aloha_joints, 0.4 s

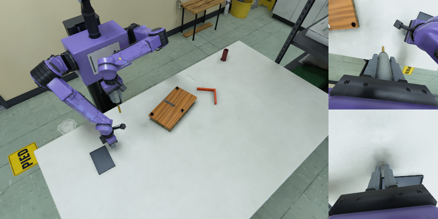R joints 130 18 15 107 -36 -39 137, 477 -225 24, 0 -1 -100, 100 -1 0, 13. L joints 113 3 90 87 -31 -112 -59, 397 -99 274, 1 0 -100, -2 -100 -1, 32. Torso joints 689. Base. Camera 1097 -345 1088, -47 38 -79, 63 78 0
[1.978, 0.046, 1.566, 1.524, -0.536, -1.961, -1.037, 0.34, 2.264, 0.306, 0.267, 1.861, -0.625, -0.676, 2.399, 0.14, 0.689, 0.000, 0.000, 0.000]

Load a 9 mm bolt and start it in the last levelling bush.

[1.980, 0.046, 1.567, 1.523, -0.534, -1.963, -1.036, 0.00, 2.236, 0.294, 0.258, 1.849, -0.633, -0.647, 2.399, 0.14, 0.689, 0.000, 0.000, 0.000]
